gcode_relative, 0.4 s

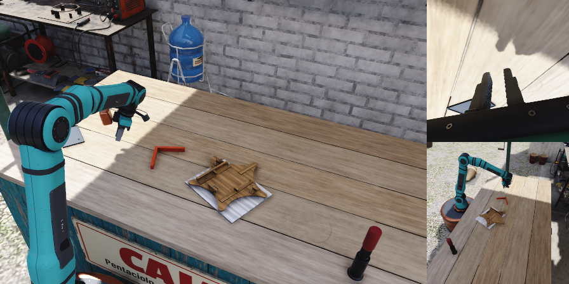R 676 193 825, -25 31 -92, -78 -63 0, 20. Base. Camera -267 -667 1732, 73 32 -61, 41 -91 2

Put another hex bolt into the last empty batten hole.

G91 G1 X-14.0 Y92.6 Z-5.2 A8.4 B6.6 C-1.3 S20.1
